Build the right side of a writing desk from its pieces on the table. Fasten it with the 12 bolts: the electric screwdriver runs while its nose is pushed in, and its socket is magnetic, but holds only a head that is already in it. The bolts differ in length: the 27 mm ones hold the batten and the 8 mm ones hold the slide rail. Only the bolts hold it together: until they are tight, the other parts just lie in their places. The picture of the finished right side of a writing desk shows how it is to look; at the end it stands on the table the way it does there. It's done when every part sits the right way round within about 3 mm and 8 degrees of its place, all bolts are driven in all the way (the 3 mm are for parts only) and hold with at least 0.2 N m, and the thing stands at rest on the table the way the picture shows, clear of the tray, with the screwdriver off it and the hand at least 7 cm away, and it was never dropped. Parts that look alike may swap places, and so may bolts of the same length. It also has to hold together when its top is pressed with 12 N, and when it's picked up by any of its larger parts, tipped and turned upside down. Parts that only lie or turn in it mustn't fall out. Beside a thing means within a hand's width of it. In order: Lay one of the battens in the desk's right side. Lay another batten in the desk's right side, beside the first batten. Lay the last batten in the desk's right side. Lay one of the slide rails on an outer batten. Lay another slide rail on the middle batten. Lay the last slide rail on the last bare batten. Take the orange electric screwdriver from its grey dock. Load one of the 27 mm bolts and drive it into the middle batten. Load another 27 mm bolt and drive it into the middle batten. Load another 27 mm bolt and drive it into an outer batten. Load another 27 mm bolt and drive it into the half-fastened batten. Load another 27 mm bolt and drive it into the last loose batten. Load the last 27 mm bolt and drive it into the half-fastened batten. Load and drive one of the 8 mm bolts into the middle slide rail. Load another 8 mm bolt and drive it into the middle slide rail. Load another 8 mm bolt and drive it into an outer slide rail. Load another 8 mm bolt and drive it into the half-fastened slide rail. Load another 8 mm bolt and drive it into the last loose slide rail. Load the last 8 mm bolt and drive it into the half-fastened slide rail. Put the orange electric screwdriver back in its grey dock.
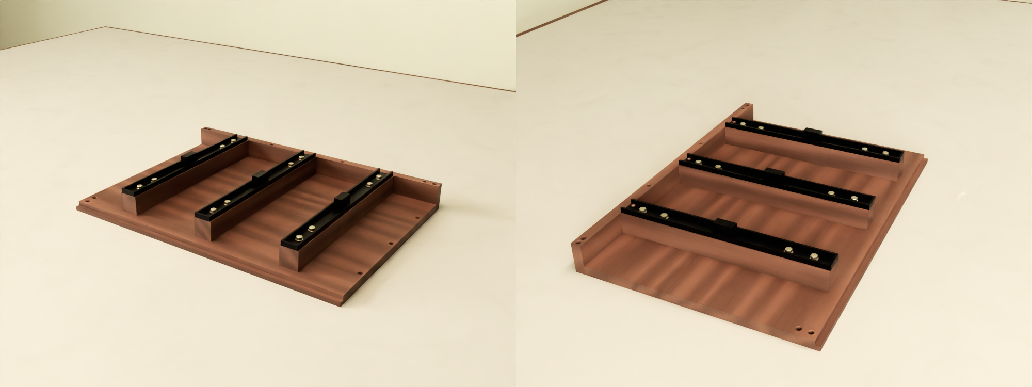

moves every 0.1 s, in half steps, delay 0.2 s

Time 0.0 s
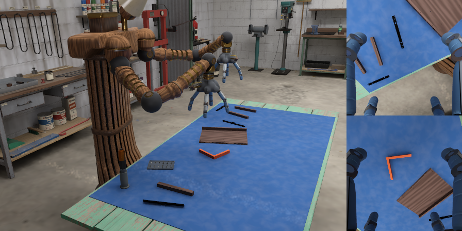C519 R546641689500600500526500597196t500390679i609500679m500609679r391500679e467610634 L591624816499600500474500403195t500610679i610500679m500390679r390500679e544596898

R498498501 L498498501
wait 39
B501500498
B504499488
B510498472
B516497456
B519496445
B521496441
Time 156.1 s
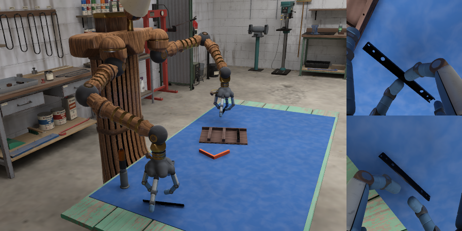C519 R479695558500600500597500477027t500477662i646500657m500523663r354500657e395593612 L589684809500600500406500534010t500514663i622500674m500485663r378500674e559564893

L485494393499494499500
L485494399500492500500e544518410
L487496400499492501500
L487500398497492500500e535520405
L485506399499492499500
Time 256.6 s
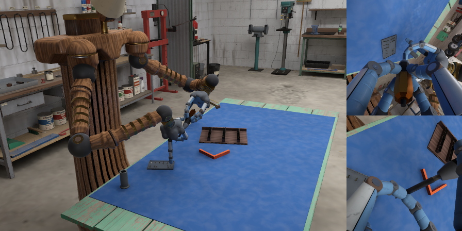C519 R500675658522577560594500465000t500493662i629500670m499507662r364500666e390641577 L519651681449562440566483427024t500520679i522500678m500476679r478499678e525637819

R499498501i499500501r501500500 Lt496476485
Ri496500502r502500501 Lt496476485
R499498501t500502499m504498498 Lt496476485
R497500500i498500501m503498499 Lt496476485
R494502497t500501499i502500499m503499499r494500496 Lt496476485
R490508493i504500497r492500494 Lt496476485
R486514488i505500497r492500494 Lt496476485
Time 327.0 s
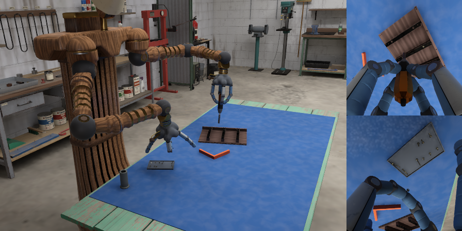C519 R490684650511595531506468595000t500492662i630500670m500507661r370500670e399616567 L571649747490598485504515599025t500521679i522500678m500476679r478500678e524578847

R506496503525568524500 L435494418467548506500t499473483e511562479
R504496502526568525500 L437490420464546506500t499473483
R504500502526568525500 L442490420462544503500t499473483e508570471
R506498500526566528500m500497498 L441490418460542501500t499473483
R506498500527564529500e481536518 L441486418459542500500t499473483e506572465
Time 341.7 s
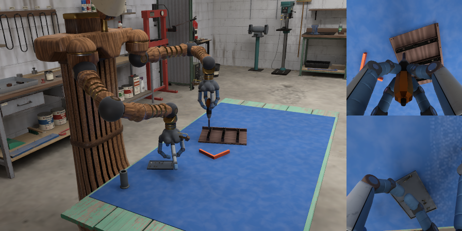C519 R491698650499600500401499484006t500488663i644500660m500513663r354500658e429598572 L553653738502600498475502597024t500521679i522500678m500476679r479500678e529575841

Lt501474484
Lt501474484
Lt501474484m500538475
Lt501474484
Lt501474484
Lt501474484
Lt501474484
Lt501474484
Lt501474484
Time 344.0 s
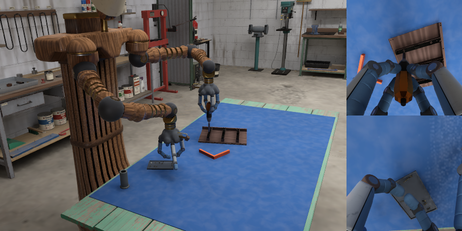C519 R490698650500600500401500484006t500488663i644500660m500513663r354500658e429598571 L553659738501600498475502597024t500521679i522500678m500476679r479500678e529579841

Lt501474484
L496496498t501474484
L494496500t501474484
L494498500t501474484
L494500500t501474484i469500480
L494500500t501474484
L497500500t501474484
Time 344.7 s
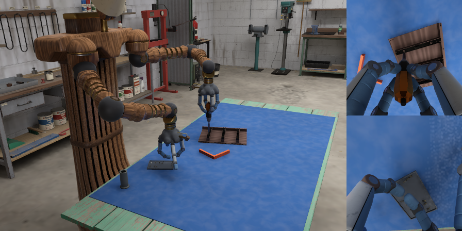C519 R490698650500600500401500484006t500488663i644500660m500513663r354500658e429598571 L552659738502600498475503597024t500521679i522500678m500476679r479500678e529579841

L496500498t501474484
L496500498t501474484
Lt501474484
Lt501474484
Lt501474484
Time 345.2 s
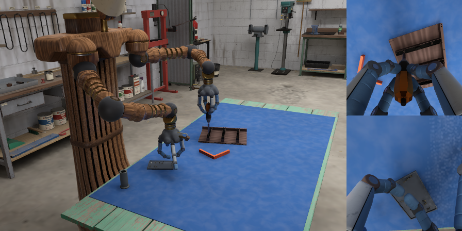C519 R490698650500600500401500484006t500488663i644500660m500513663r354500658e429598571 L552661738501600498475503597024t500521679i522500678m500476679r479500678e529580841

Lt501474484
Lt501474484
Lt501474484
Lt501474484m499538474
L497498500t501474484
L497502500t501474484
L497506500t501474484
L499506499t501474484
L499506499t501474484
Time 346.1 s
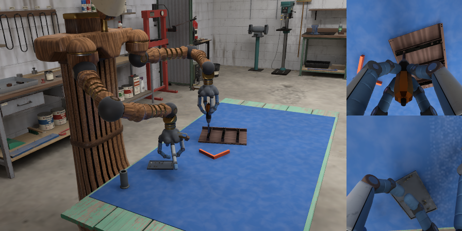C519 R490698650500600500401500484006t500488663i644500660m500513663r354500658e429598571 L552662738501600498475503597024t500521679i522500678m500476679r479500678e529580841

L496506498t501474484
L494504500t501474484
L497504500t501474484
L497504500t501474484
Lt501474484m500538474
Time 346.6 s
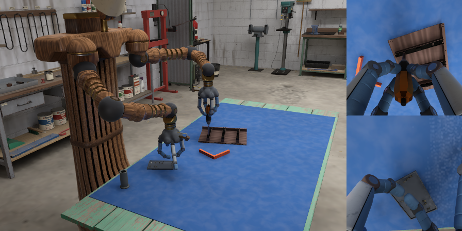C519 R490698650500600500401500484006t500488663i644500660m500513663r354500658e429598571 L552664738501600498475502597024t500521679i522500678m500476679r479500678e529582841

L497498500t501474484
Lt501474484
Lt501474484
Lt501474484
Lt501474484
Lt501474484
Lt501474484
Lt501474484
Lt501474484
Lt501474484
Lt501474484
Lt501474484
Lt501474484
L499502499t501474484
Lt501474484
Lt501474484
Lt501474484
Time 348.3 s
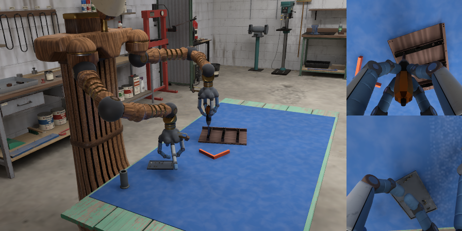C519 R490698650500600500401500484006t500488663i644500660m500513663r354500658e429598571 L552665738502600498475503597024t500521679i522500678m500476679r479500678e529583841

Lt501474484
Lt501474484
L497502500t501474484e502520496
Re506496500 L497504500t501474484
Lt501474484
L497502500501500499500t502474484
L497504500t502474484
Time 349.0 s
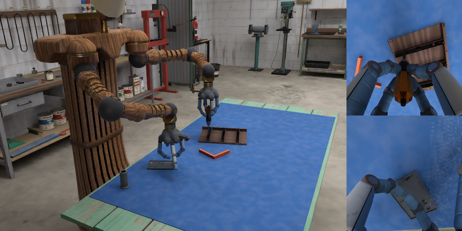C519 R490698650500600500401500484006t500488663i644500660m500513663r354500658e429598571 L552665738502600498475503597024t500521679i522500678m500476679r479500678e529585841

Lt502474484
Lt502474484
L497504500t502474484
Lt502474484
L497504500t502474484
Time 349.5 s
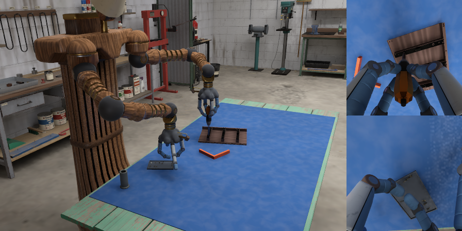C519 R490698650500600500401500484006t500488663i644500660m500513663r354500658e429597571 L552666738502600498475502597024t500521679i522500678m500476679r479500678e529585841

L497504500t502474484
L497504500t502474484
L497504500t502474484
Lt502474484i469501481
L497504500t502474484
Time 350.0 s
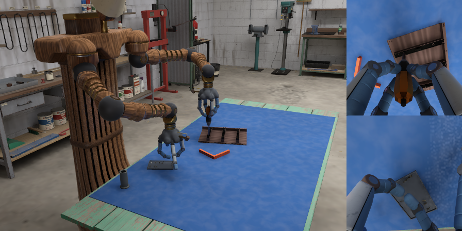C519 R490698650500600500401500484006t500488663i644500660m500513663r354500658e429597571 L552666738502600498475502597024t500520679i522500678m500476679r479500678e529585841

Lt502474484
L497504500t502474484
Lt502474484
L497506500t502474484
Lt502474484
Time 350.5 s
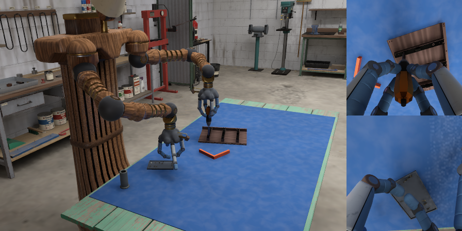C519 R490698650500600500401500484006t500488663i644500660m500513663r354500658e429597571 L552666738502600498475502597024t500521679i522500678m500476679r479500678e529585841

Lt502474484
Lt502474484
Lt502474484
Lt502474484
R499506496500500497500 Lt502474484
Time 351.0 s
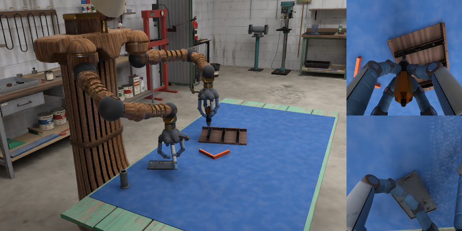C519 R490698650500600500401500484006t500488663i644500660m500513663r354500658e429597571 L552667738502600498475502597024t500521679i522500678m500476679r479500678e529586841

R500518492500500494500 L497504500t502474484
R499532487502500490500 Lt502474484
R499542482503500486500 Lt502474484r531501480
R499538487502500487500 L497504500t502474484
R497528494502500493500 Lt502474484
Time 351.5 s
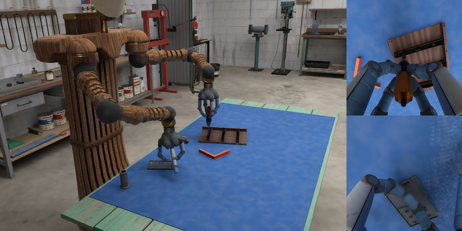C519 R491704648506600501401506484006t500488663i644500660m500513663r354500658e426600570 L552667738502600498475502597024t500521679i522500678m500476679r479500678e529586841

R497516497 Lt502474484
R496510498 L497506500t502474484
R492506500 Lt502474484
R487502498 Lt502474484
R487502498t500499501 Lt502474484
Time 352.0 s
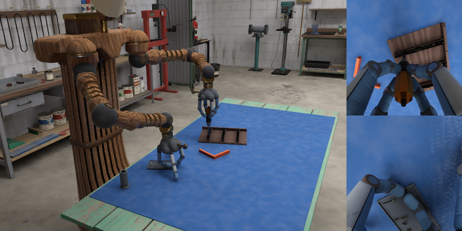C519 R491710647510599502402510484005t500488662i644500660m500513663r354500658e422605569 L552667738502600498475502597024t500521679i522500678m500477679r479500678e529586840

R489500500498500504500 Lt502474484
R487502501498500510500 Lt502474484
R489502500498500513500t500499501 L499506501t502474484
R492504500498500510500 Lt502474484
R494506500498500507500 Lt502474484
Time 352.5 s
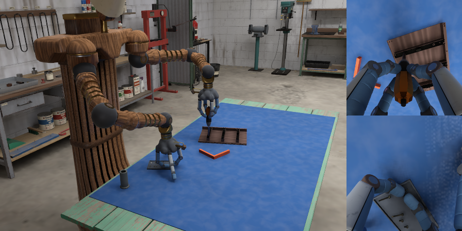C519 R488710646505600501401506484005t500488662i644500660m500512663r354500658e422604569 L552667738502600498475502597024t500521679i522500678m500477679r479500678e529586840

R494506500500500506500 Lt502474484
Rt500498502 Lt502474484
Rt500499502i502500498m500500501 Lt502474484
Rt500503502m500496501 Lt502474484
L497506500t502474484
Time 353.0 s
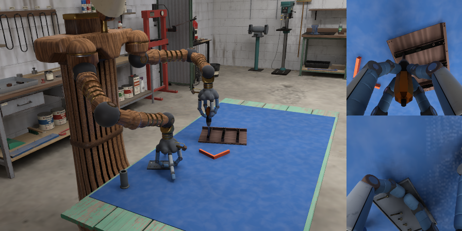C519 R487710646501600501401501484004t500488661i644500660m500512662r354500658e424604570 L552667738502600498475502597024t500521679i522500678m500477679r479500678e529586840

Rt500504501m500496501 Lt502474484
Rt500500499m500499500 L497504500t502474484r531500480
Rt500501498i501500499m500497497r503500503 Lt502474484
Rt500502498i498500501r506500505 Lt502474484
Ri497500503m500497498r508500506 Lt502474484
